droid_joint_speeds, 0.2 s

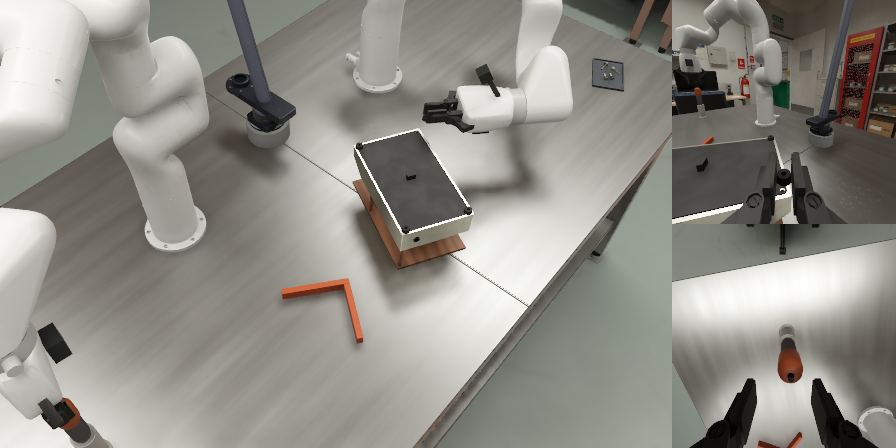R joints -1 2 -54 113 2 66 -136, 340 -718 246, 0 0 -100, -99 16 0, 55. L joints 108 -75 -109 126 6 82 -114, 345 165 163, -65 -76 2, -76 65 0, 14. Camera 857 -725 1065, -41 46 -79, 75 67 0

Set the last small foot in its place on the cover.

[0.00, 0.00, 0.00, 0.00, 0.00, 0.00, 0.00, 0.38, 0.11, -0.10, -0.14, 0.06, -0.07, -0.12, -0.06, 0.91]
